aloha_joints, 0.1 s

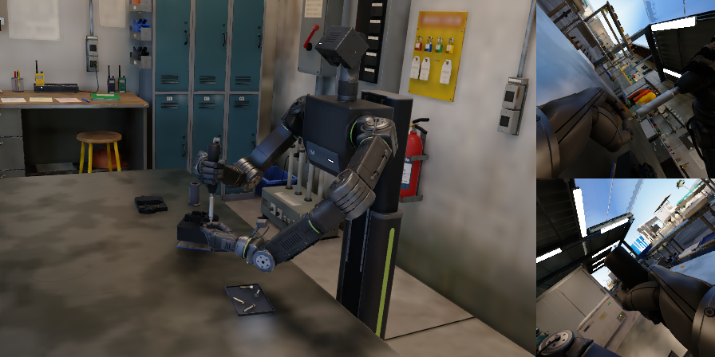R joints 40 7 -38 87 104 -39 22, 510 140 322, -45 89 7, 89 43 16, 0, tips 31 54 85, 16 29 61, 5 27 61, -7 24 58, -18 23 58. L joints 71 43 -123 89 -97 -54 -91, 534 86 151, 7 -98 19, -100 -7 2, 0, tips 15 -35 89, 16 -45 90, 5 -38 52, -8 -36 47, -18 -35 43. Torso joints 712. Base. Camera 1020 1390 699, -43 -86 -28, -90 43 6
[1.242, 0.758, -2.141, 1.559, -1.700, -0.936, -1.580, 0.00, 0.015, -0.035, 0.089, 0.016, -0.045, 0.090, 0.005, -0.038, 0.052, -0.008, -0.036, 0.047, -0.018, -0.035, 0.043, 0.692, 0.123, -0.668, 1.519, 1.819, -0.687, 0.380, 0.00, 0.031, 0.054, 0.085, 0.016, 0.029, 0.061, 0.005, 0.027, 0.061, -0.007, 0.024, 0.058, -0.018, 0.023, 0.058, 0.712, 0.000, 0.000, 0.000]

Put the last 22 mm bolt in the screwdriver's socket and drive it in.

[1.246, 0.762, -2.140, 1.566, -1.699, -0.932, -1.581, 0.00, 0.018, -0.047, 0.082, 0.019, -0.032, 0.080, 0.005, -0.038, 0.052, -0.008, -0.036, 0.047, -0.018, -0.036, 0.043, 0.696, 0.126, -0.671, 1.521, 1.815, -0.687, 0.386, 0.00, 0.028, 0.063, 0.080, 0.017, 0.038, 0.043, 0.005, 0.038, 0.046, -0.009, 0.037, 0.042, -0.020, 0.034, 0.038, 0.712, 0.000, 0.000, 0.000]
